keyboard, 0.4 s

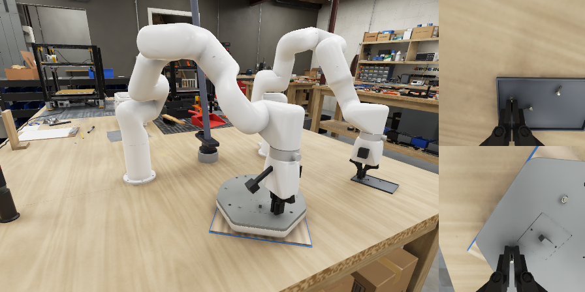R 171 381 569, 0 100 0, -43 0 90, 6. L 596 429 881, 0 100 0, 68 0 -74, 2. Camera 456, 1 34 94, 100 -2 0

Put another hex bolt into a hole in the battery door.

R> d1 f1 x1 L> x2
